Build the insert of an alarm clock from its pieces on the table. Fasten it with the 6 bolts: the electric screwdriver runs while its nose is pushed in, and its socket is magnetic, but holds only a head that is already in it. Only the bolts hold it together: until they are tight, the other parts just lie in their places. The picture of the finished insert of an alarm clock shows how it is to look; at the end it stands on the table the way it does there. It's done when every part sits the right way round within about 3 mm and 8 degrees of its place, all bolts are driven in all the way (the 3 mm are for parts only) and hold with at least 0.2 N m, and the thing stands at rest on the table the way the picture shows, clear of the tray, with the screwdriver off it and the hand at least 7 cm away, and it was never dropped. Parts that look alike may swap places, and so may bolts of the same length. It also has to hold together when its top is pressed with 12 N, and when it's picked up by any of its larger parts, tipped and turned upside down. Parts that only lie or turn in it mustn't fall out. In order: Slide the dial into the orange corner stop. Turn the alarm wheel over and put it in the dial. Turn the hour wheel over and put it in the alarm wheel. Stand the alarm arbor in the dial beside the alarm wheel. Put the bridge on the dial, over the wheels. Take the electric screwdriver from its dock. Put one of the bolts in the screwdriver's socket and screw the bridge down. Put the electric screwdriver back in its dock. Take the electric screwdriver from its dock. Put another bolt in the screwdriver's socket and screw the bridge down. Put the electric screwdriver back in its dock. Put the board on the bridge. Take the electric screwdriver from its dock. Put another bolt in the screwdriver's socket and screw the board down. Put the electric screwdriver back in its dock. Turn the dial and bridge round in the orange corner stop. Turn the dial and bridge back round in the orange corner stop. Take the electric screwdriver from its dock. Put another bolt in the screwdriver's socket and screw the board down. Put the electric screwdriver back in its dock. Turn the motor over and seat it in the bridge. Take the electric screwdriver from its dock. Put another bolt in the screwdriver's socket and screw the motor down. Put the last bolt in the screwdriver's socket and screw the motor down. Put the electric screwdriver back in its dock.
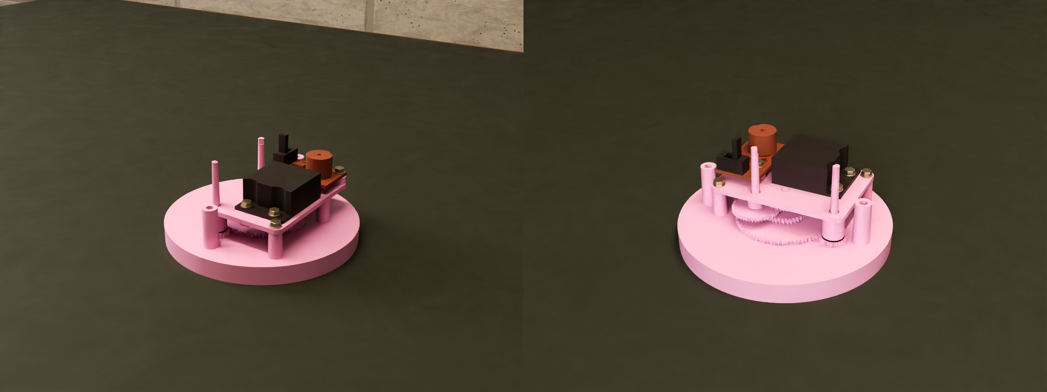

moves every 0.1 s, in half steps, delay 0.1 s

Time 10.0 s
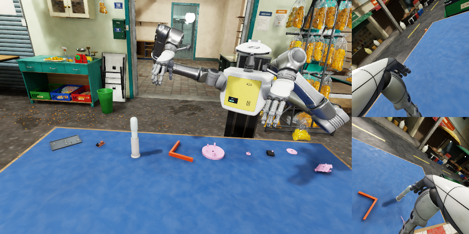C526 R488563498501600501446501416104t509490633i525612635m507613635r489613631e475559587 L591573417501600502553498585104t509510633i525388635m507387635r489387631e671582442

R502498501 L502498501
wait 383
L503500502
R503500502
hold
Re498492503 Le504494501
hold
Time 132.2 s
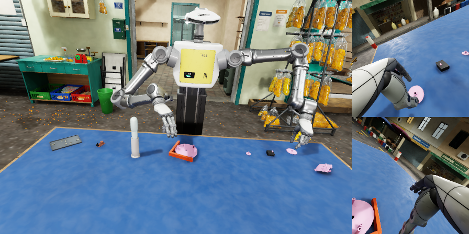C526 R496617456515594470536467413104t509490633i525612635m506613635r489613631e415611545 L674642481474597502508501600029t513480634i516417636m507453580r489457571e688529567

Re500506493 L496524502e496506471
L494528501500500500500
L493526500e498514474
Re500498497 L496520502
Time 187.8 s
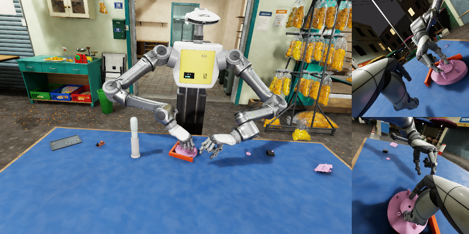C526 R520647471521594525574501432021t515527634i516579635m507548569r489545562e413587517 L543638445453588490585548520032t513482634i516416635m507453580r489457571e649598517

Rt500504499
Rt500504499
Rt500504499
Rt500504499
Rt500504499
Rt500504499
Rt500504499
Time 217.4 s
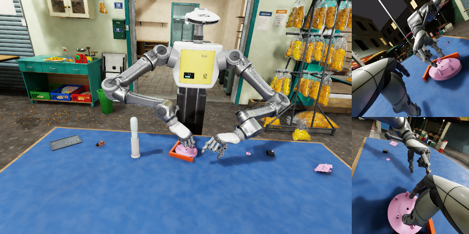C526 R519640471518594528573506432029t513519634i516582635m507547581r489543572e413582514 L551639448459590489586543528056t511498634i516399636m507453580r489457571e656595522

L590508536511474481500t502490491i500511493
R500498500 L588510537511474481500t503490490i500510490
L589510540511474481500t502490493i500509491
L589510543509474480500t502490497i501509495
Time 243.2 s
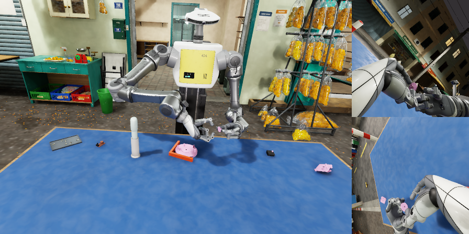C526 R547606447596505529511584447015t516529622i518573624m507547580r489543571e426581502 L556607448406493467467523591007t517466622i518433624m507452569r489454562e613639572

R506502502
hold
R500498503
hold
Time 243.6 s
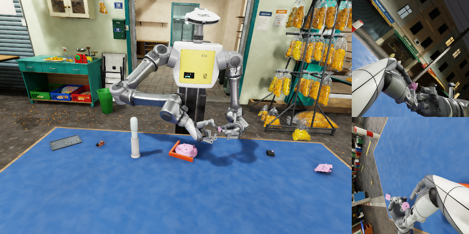C526 R550606448596498529518584449015t516529622i518573624m507547580r489543571e428585503 L556607447406493467467523591007t517466622i518433624m507452569r489454562e613639572

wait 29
R500498503
R504498505
R507498505
R511498505
R513496506
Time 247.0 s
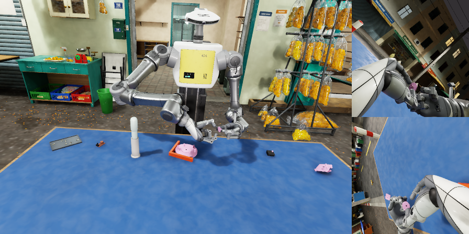C526 R550607448596498530518584449015t516529622i518573624m507547580r489543571e428585503 L556607447406493467467523591007t517466622i518433624m507452569r489454562e613639572

R514496508
R513496509
R510496507
R507498505
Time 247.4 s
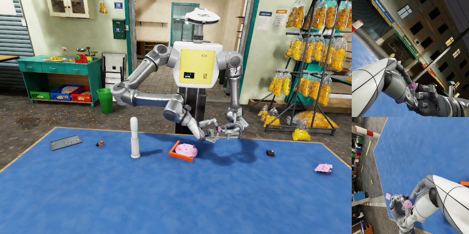C526 R553606449596498530518584449015t516529622i518573624m507547580r489543571e430585502 L556607447406493467467523591007t517466622i518433624m507452569r489454562e613639572

hold
hold
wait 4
R499500502
hold
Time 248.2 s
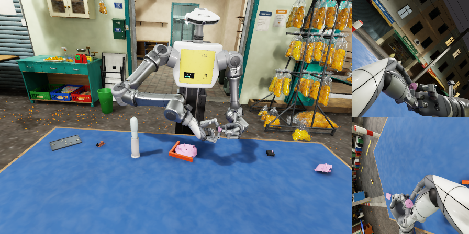C526 R554606449596498529518584449015t516529622i518573624m507547580r489543571e430586502 L556607447406493467467523591007t517466622i518433624m507452569r489454562e613639572

hold
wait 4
Rt501504500i501496500
Rt501505500i501495500
Rt501505500i501495500
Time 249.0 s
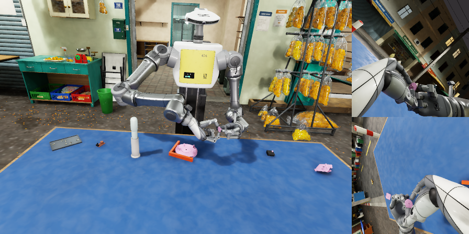C526 R554606449596498529518584449012t516531622i518571624m507547580r489543571e430586502 L556607447406493467467523591007t517466622i518433624m507452569r489454562e613639572

Rt501505500i500497500
Rt500502499i500497499
Rt500504498i500495497m500500497r500501497
Rt500504498r500500497
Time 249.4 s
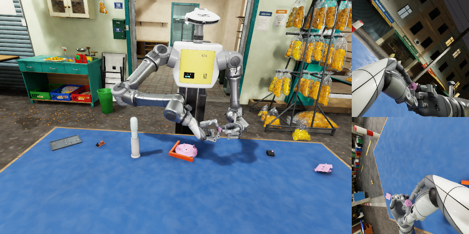C526 R554606449596498529518584449008t517534622i518568624m507547580r489543571e430586502 L557607447406493467467523591007t517466622i518433624m507452569r489454562e613639572

Rt500505499i501495498m500500496r500500497
Rt500505499m500500497r500500497
Rt500505499m500500497r500500497
Rt500505499m500500497r500500497
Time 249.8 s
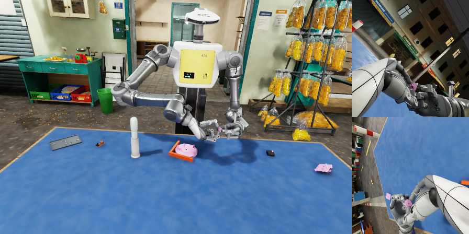C526 R554606449596498529518584449007t517534622i518567623m507547575r489544567e430586502 L557607447406493467467523591007t517466622i518433624m507452569r489454562e613639572

Rt500505499m500500497r500500497
Rt500505499m500500497r500501497
Rt500505499m500500497
Rt500505499m500501498r500501499
